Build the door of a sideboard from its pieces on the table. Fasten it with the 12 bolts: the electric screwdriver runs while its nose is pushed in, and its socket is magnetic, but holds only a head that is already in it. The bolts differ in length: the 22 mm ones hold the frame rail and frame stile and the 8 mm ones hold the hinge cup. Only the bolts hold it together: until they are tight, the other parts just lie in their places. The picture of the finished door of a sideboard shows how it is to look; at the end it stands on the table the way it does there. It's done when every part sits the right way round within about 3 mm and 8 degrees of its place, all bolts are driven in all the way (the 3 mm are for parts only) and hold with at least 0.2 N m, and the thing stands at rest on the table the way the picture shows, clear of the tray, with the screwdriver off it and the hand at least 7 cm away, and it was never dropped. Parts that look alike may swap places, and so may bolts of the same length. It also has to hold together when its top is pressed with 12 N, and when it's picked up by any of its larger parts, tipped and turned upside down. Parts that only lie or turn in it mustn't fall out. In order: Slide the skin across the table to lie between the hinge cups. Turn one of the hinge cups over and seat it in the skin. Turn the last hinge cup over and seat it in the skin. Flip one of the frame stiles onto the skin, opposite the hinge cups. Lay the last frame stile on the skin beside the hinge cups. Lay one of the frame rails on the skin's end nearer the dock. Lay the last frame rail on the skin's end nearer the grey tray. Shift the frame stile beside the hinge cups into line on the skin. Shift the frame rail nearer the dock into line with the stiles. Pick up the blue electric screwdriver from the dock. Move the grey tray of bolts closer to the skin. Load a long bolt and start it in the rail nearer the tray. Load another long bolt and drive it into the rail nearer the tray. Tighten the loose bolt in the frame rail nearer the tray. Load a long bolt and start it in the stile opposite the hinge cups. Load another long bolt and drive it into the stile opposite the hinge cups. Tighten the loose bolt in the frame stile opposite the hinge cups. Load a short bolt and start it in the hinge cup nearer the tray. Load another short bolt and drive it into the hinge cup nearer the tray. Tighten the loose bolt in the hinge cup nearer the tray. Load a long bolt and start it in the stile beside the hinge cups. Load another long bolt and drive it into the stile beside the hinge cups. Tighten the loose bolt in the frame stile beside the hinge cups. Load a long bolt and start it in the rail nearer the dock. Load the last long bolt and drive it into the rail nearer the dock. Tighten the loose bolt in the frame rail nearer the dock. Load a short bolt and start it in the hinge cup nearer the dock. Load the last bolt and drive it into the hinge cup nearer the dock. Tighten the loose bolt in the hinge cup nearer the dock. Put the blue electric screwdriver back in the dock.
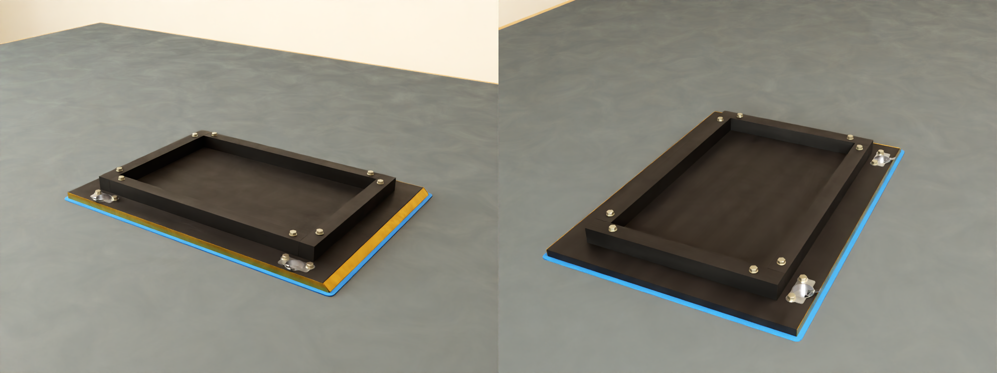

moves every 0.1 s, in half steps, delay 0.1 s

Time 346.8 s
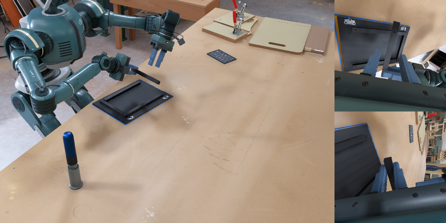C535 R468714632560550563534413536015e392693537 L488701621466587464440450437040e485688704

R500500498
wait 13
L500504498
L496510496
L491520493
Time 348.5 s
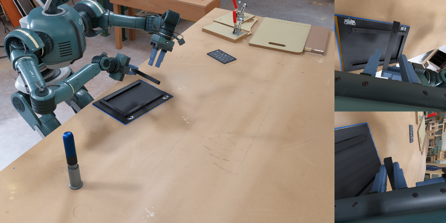C535 R468714632560550563534413536015e392693536 L488702621466587463441450437040e485688704

L489528489
L484534486
L482536486
L485534487
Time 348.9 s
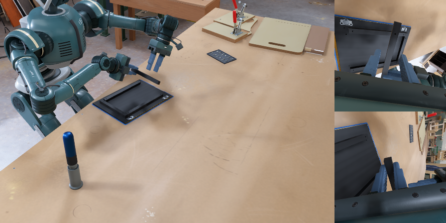C535 R468714632560550563534413536015e392693536 L485708618466587464440450437040e485692704

L489526489
L493518493
L495510494
L498506496
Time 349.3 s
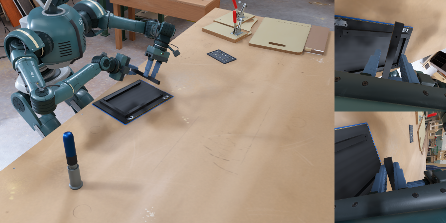C535 R468714632560550563534413536015e392693536 L483713616466587464440450437040e484694704

hold
hold
L500500500502500498460
hold
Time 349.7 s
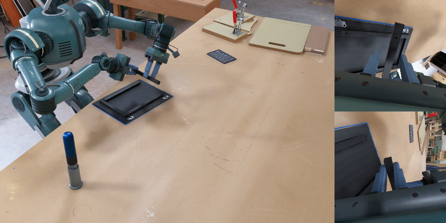C535 R468714632560550563534413536015e392693536 L483714616466587464440450437040e484694703

L500500500500500500500
hold
hold
hold
